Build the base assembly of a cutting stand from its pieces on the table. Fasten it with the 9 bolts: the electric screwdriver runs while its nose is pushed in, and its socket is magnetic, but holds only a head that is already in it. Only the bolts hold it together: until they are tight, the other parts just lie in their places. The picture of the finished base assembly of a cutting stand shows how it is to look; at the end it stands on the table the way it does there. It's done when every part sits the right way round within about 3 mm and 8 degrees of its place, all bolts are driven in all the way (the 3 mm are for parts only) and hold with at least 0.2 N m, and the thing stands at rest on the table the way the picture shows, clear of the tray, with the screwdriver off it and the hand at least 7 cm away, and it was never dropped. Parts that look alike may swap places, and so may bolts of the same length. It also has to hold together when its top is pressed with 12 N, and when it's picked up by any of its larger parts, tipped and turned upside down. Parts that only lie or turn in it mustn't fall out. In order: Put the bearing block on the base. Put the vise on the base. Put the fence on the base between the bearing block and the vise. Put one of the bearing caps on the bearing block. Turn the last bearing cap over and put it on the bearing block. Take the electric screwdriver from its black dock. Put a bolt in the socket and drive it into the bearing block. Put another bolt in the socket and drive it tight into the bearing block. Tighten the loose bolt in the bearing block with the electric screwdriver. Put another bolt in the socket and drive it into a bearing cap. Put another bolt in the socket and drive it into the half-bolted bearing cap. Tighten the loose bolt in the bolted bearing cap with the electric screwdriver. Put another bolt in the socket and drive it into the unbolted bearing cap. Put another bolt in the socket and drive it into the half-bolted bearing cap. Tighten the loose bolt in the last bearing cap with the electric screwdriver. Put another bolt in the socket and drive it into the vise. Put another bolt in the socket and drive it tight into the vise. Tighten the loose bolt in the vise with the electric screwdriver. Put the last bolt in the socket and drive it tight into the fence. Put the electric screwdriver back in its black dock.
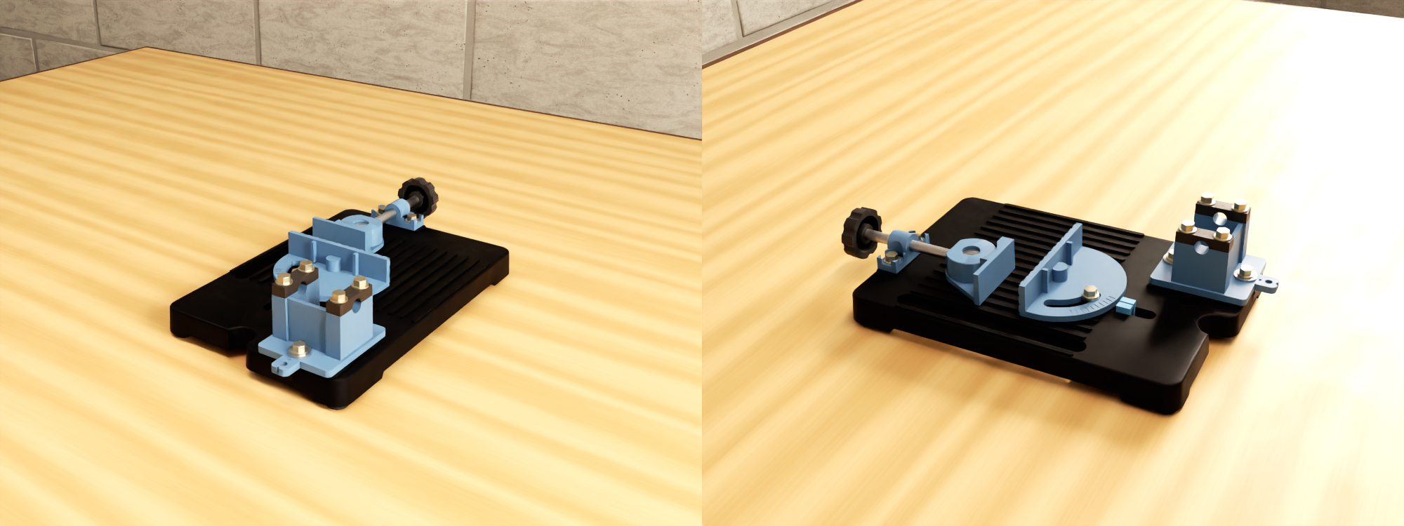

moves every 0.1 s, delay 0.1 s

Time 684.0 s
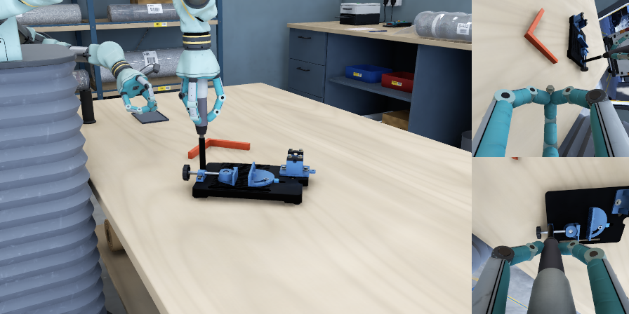C521 R484572500501600500573499432020t500481645i514512645m484507645e486489434 L443587577558557442541418461000t500508633i508495633m494496632e341549628

R500519497
hold
hold
hold
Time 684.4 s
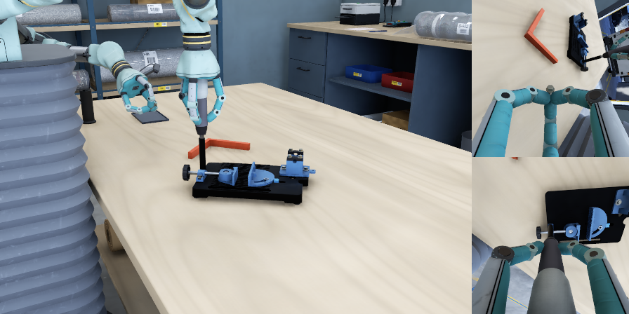C521 R484572500501600499573499432020t500481645i514512645m484507645e486489434 L443587577558557442541418461000t500508633i508495633m494496632e341549628

hold
hold
hold
Li495505495
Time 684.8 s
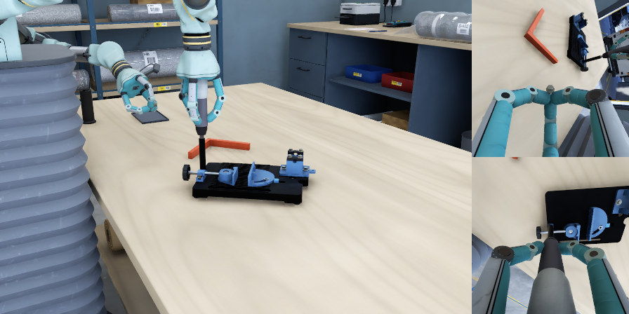C521 R484572500501600499573499432020t500481645i515511645m485509645e486489434 L443587576558557442541418461000t500508633i508495633m494496632e341549628

hold
R500518497m529484479
hold
hold
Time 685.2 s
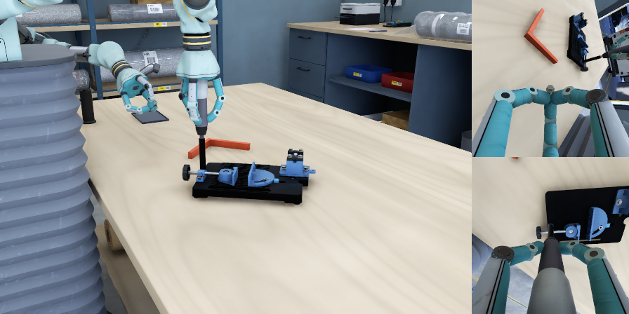C521 R484572500501600499573499432020t500481645i515512645m485508645e486489434 L443587577558557442541418461000t500508633i508495633m494496632e341549628

hold
hold
hold
hold
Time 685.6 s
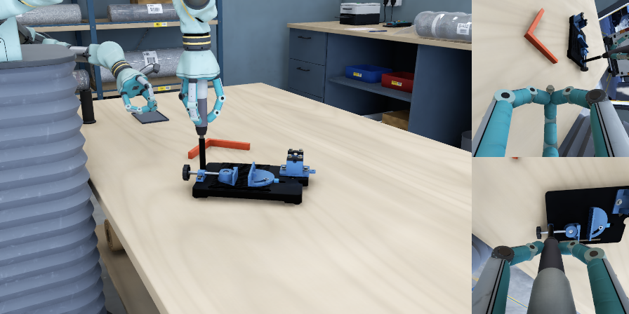C521 R484572500501600499573499432020t500481645i515512645m485508645e486489434 L443587577558557442541418461000t500508633i508495633m494496632e341549628

hold
hold
hold
hold
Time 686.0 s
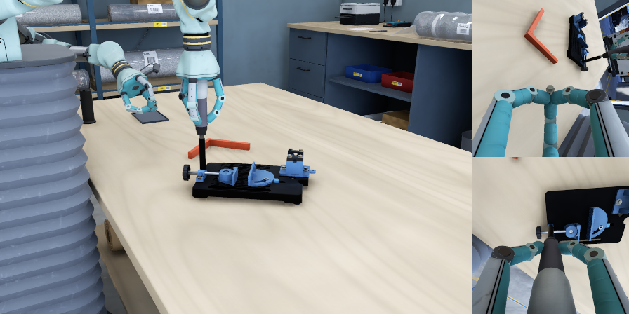C521 R484572500501600499573499432020t500481645i515512645m485508645e486489434 L443587577558557442541418461000t500508633i508495633m494496632e341549628

hold
hold
hold
hold
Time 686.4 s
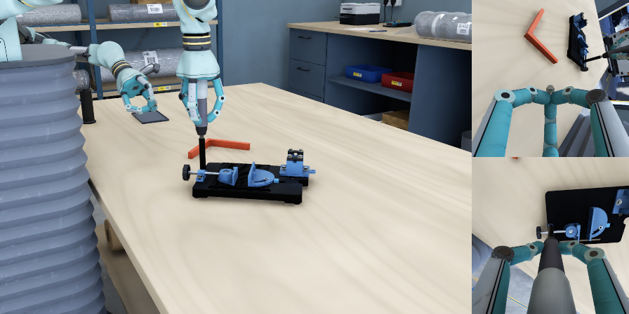C521 R484572500501600499573499432020t500481645i515512645m485508645e486489434 L443587577558557442541418461000t500508633i508495633m494496632e341549628

hold
hold
hold
R500517497
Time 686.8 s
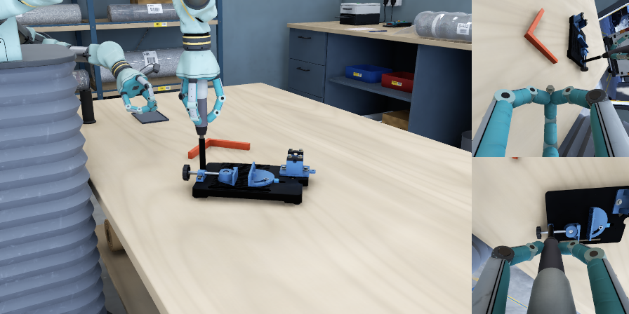C521 R484572500501600499573499432020t500481645i515512645m485508645e486489434 L443587577558557442541418461000t500508633i508495633m494496632e341549628

R500515497
R500510497
R501503498
R500497499
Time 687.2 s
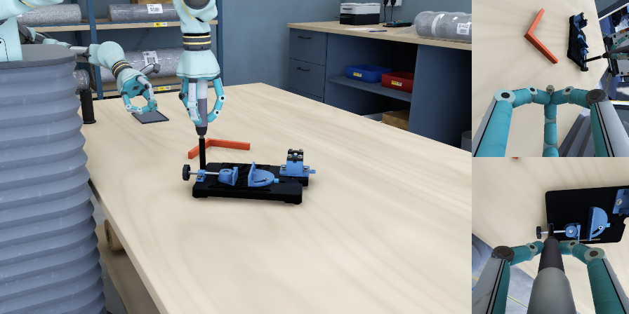C521 R484572500501600499573499432020t500481645i515511645m485508645e486489434 L443587577558557442541418461000t500508633i508495633m494496632e341549628

R500492499e499493500
R499487499
R498484499501500499500i471480478
R498481500
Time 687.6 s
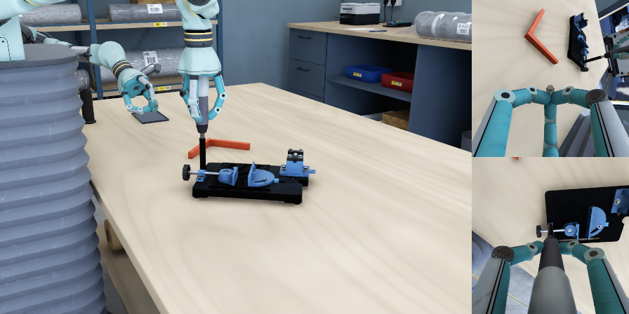C521 R485570500501600499573499432021t500481645i515512646m485507645e486487434 L444587577558557442541418461000t500508633i508495633m494496632e341548628

R498484499
R499489497
R498494493
R497497486
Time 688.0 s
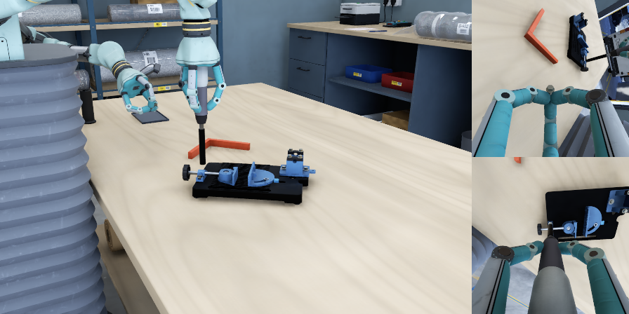C521 R484565500501600500573499432021t500481645i515512646m485507645e485484433 L443587577558557442541418461000t500508633i508495633m494496632e341548628

R496498479
R496499480
R497500486
R498501494
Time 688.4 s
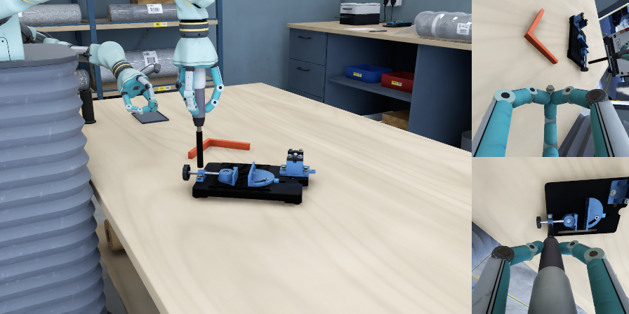C521 R483565493501600500573499432021t500481645i515512646m485507645e483484427 L443587576558557442541418461000t500508633i508495633m494496632e341548628

R499502498m530485479
R500503500
R500503500
R499502499
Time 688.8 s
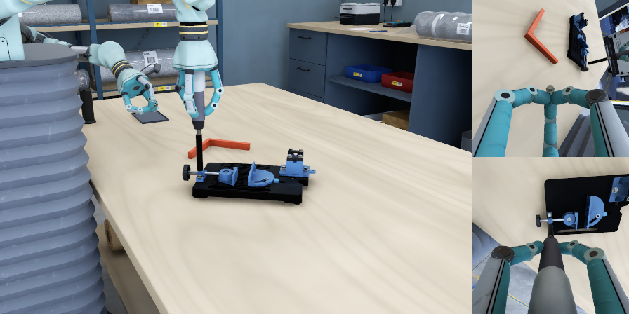C521 R484567493501600500573499432021t500481645i515512646m485507645e483485426 L443587577558557442541418461000t500508633i508495633m494496632e341548628

R498501499
R498500499
hold
Ri472479478
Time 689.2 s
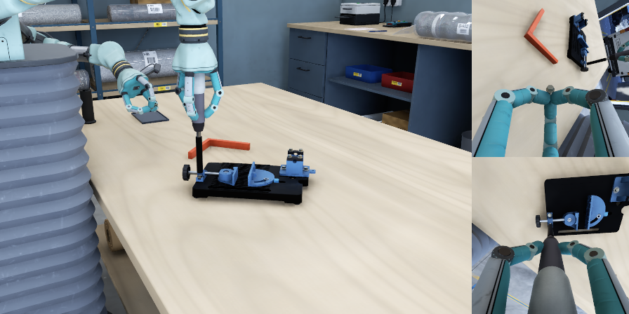C521 R483567493501600500573499432021t500481645i515512646m485507645e483485426 L443587576558557442541418461000t500508633i508495633m494496632e341548628

hold
hold
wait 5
Rm530486479
hold
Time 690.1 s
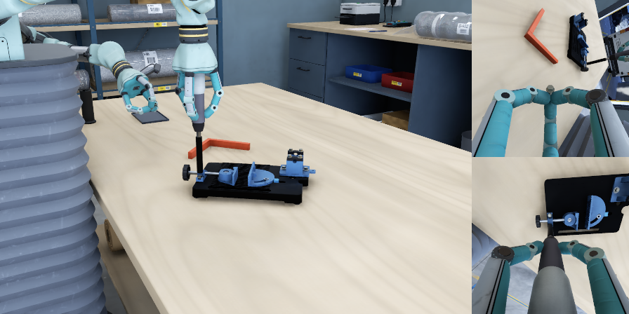C521 R483567493501600500573499432021t500481646i515511646m485507645e483486426 L443587576558557442541418461000t500508633i508495633m494496632e341548628

hold
hold
hold
Lm502501499
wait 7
Rm529485479
Ri471480478
hold
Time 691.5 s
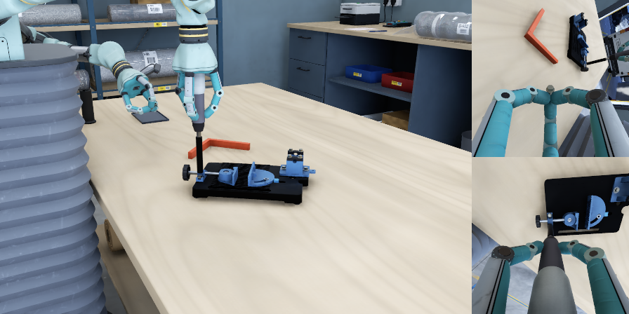C521 R483567493501600500573499432021t500481646i515511646m485508645e483486426 L443587576558557442541418461000t500508633i508495633m494496632e341548628

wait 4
R499499499
R499501498
R499503497
R499504498
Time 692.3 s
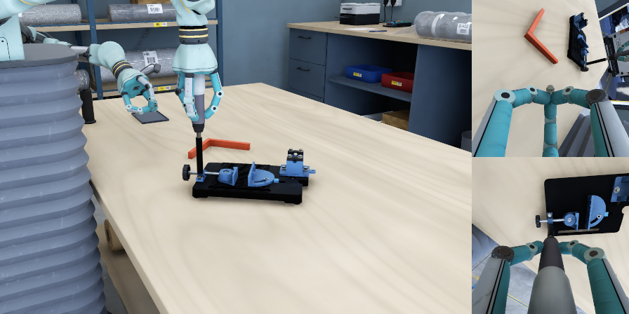C521 R483568492501600500573499432021t500481646i515511646m485508645e483486426 L443587576558557442541418461000t500508633i508495633m494496632e341548628

R499504499
R499504499
R499505499
R499505499
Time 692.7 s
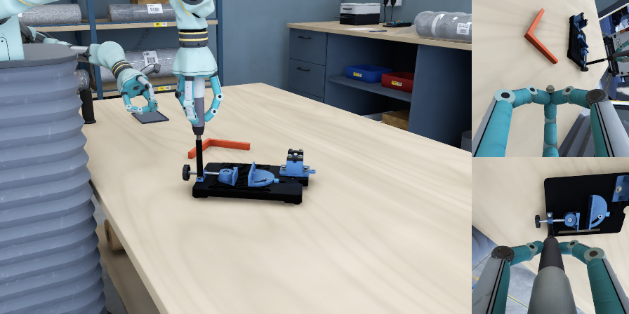C521 R483570492501600500573499432021t500481645i515511646m485508645e484487425 L443587576558557442541418461000t500508633i508495633m494496632e341548628

R499505499
hold
R499504498
hold
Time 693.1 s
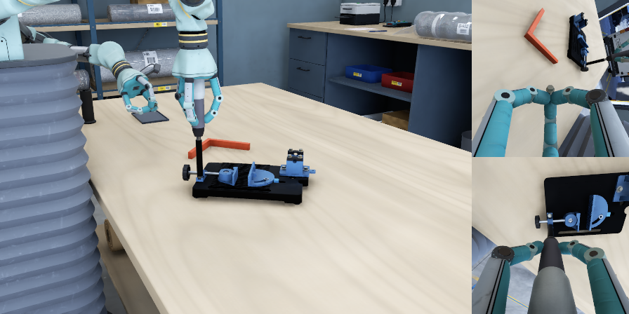C521 R483570492502600500573499432021t500481645i515511646m485508645e484487426 L443587576558557442541418461000t500508633i508495633m494496632e341548628

hold
hold
R499502499
hold
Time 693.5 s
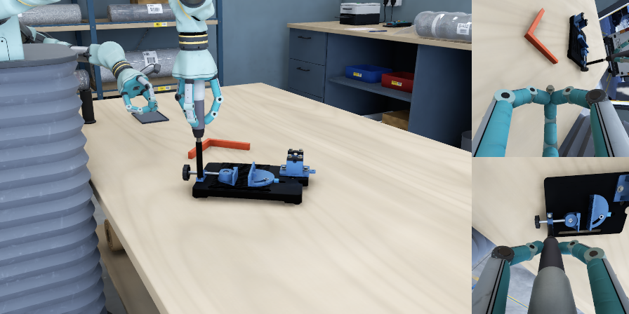C521 R483571492501600500573499432021t500481645i515511646m485508645e484488426 L443587576558557442541418461000t500508633i508495633m494496632e341548628

hold
R499502499
R499506499
R499511499
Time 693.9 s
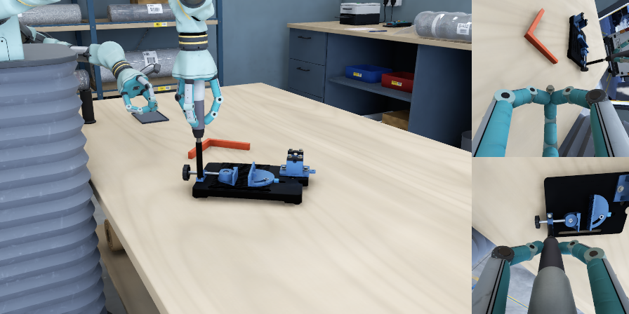C521 R483571492501600500573499432021t500481645i515511646m485508645e484488426 L443587576558557442541418461000t500508633i508495633m494496632e341548628

R499515499
R499517498i471480478m529484479
R500518498
hold
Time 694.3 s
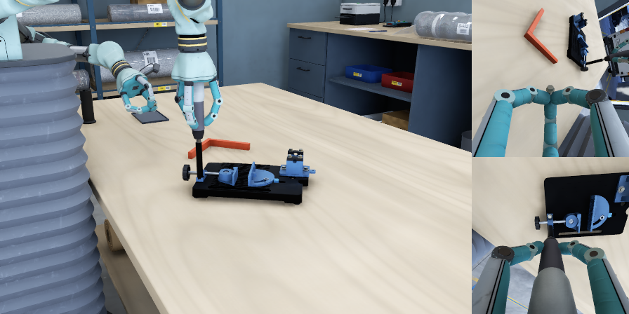C521 R483572493502600500573498432020t500481645i515512645m485508645e484489426 L443587576558557442541418461000t500508633i508495633m494496632e341548628

hold
hold
hold
hold
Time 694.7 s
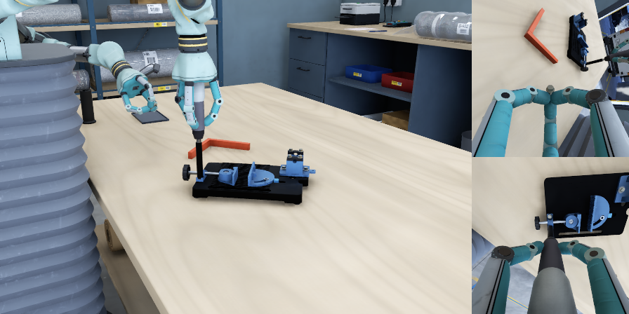C521 R483572493502600500573499432020t500481645i515511645m485508645e484489427 L443587577558557442541418461000t500508633i508495633m494496632e341548628

hold
hold
hold
hold
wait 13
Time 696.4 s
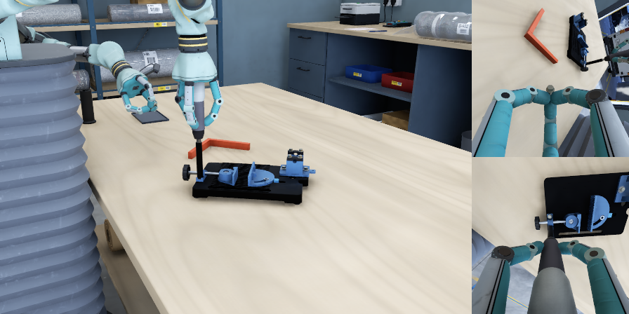C521 R483572493502600500573498432020t500481645i515511645m485508645e484489427 L443587577558557442541418461000t500508633i508495633m494496632e341548628

hold
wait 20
R500515497
R500511497
R500505498
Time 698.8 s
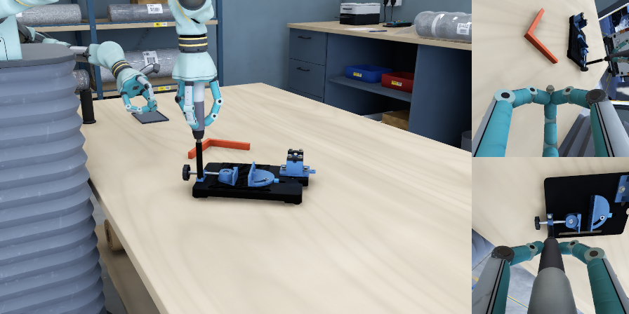C521 R483572493502600500573498432020t500481645i515511645m485508645e484489427 L443587577558557442541418461000t500508633i508495633m494496632e341548628

R499499498
R499493499
R498487499
R498483499
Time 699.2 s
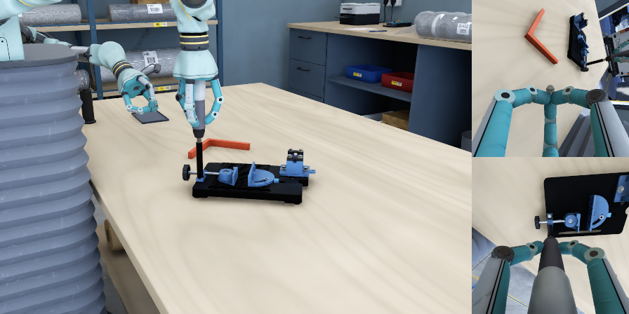C521 R484571493501600499573499432021t500481646i515511646m485508645e484488427 L444587577558557442541418461000t500508633i508495633m494496632e341548628

R498478500
R498476499
R498475500
R498472501
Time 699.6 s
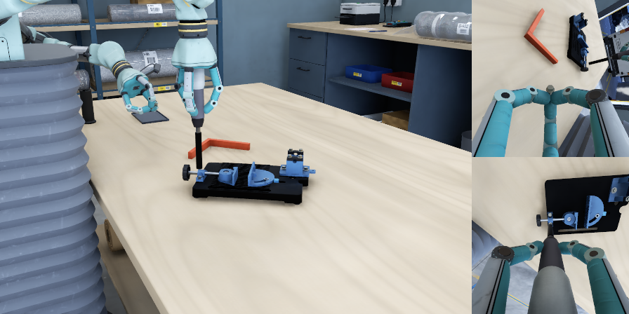C521 R483564493501600500573499432021t500481646i515511646m485507645e483485425 L443587576558557442541418461000t500508633i508495633m494496632e341548628

R497471505501500501500e496483504
R494475514503500503500m529485479
R490480525504500504500
R486481538506500506500
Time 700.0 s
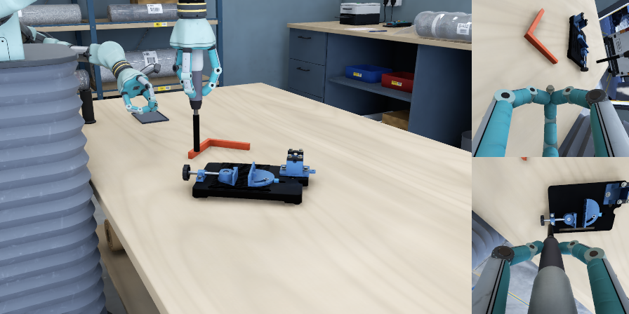C521 R482555496499600502573502432021t500481646i515512646m485507645e481479425 L443587576558557442541418461000t500508633i508495633m494496632e341548628

R483479547508500508500
R480478552510500509500
R479478554510500509500
R478478555510500509500
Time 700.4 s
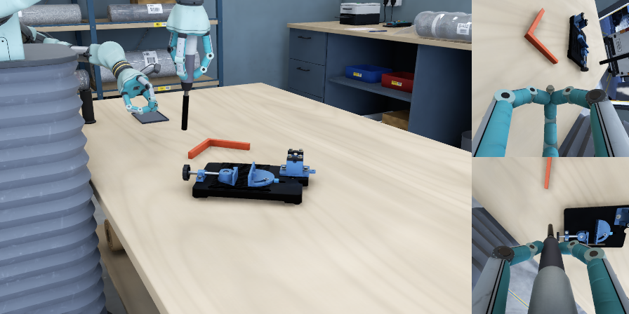C521 R476548513490599512572515433021t500481646i515512646m485507645e484478435 L443587577558557442541418461000t500508633i508495633m494496632e341548628

R478477555510500510500
R478477555510500510500
R480478553510500509500
R483481546509500508500e500504533
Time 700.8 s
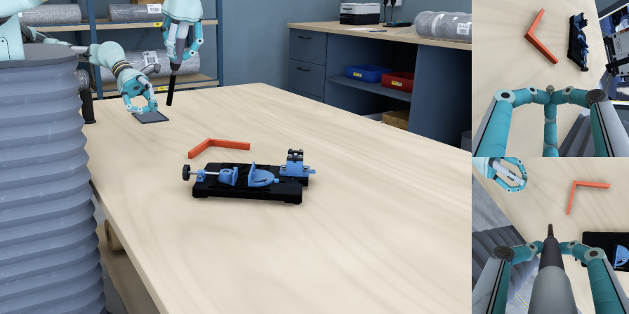C521 R468540534478595523570532436021t500481646i515512646m485507645e486480448 L443587577558557442541418461000t500508633i508495633m494496632e341548628

R486484537507501506500
R490489524505501504500
R494493513
R498497503502500501500i471479478
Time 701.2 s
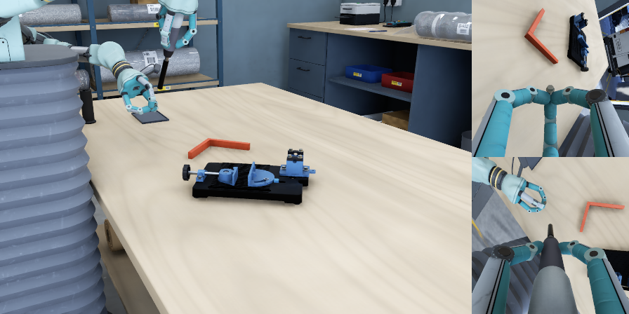C521 R463535548471591530567542438021t500481646i515512646m485507645e485481459 L443587577558557442541418461000t500508633i508495633m494496632e341548628

hold
R500498498
hold
hold
hold
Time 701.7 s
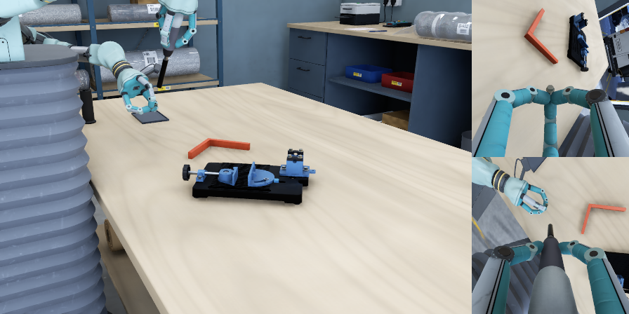C521 R463535548471590531566543439021t500481646i515512646m485507645e485481459 L443587577558557442541418461000t500508633i508495633m494496632e341548628

Rm530486479
hold
hold
hold
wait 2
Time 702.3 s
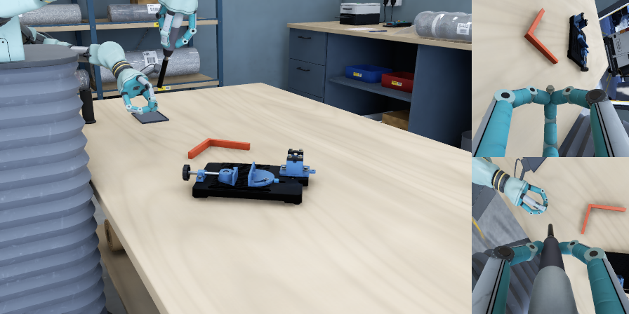C521 R463535548471590531566543439021t500481645i515512646m485508645e485481459 L443587577558557442541418461000t500508633i508495633m494496632e341548628

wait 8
R499498499 L500498499501501499500
R498499502500499500500i471479477 L500498499503502498500
R495502507501496499500 L500498498508507494500
R492507515502493498500 L499499498516514487500
R489511523503490497500 L499498499525523479500
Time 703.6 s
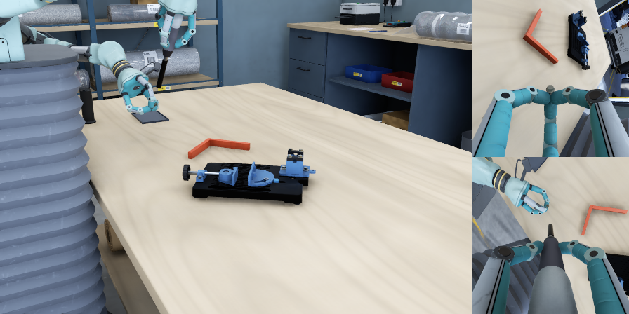C521 R462537551470590531569543442021t500481645i515512646m485508645e485482462 L444587577558558443532419450000t500508633i508495633m494496632e341548628

R487513528504489496500 L499498499532530473500
R487513526504489496500 L499497499534533471500
R490510519504492496500 L499498498532531473500
R493508511502495498500 L499498498526525479500
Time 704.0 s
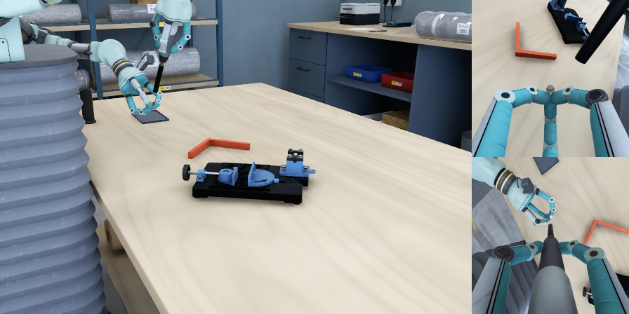C521 R458541560470590531577542452021t500481645i515512646m485508645e484485471 L443587577557561444488439422000t500508633i508495633m494496632e342546630

R495506505 L499498498517517486500
R497505502 L499498498509509493500
R497504501501500500500
R498503500 L500499499501501499500
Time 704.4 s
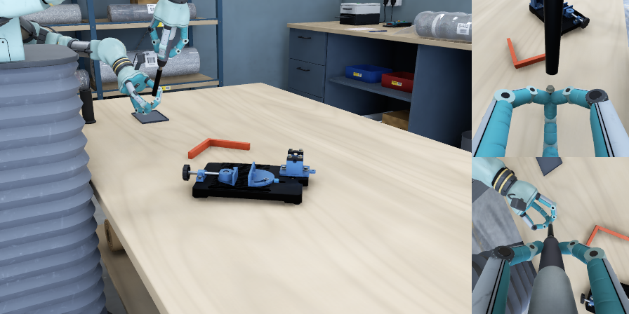C521 R456544563470590531579541455021t500481645i515512646m485508645e484487475 L443587577556562445463460416000t500508633i508495633m494496632e343544631

R498503500
R498502499
R498501499
R498500499
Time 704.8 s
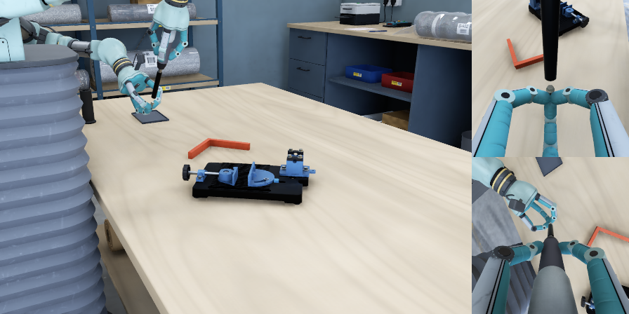C521 R456546563470590531579542455021t500481645i515512646m485508645e484488475 L443587577556562445462460416000t500508633i508495633m494496632e343544631

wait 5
Rm529485479
hold
hold
Ri471478477
hold
hold
hold
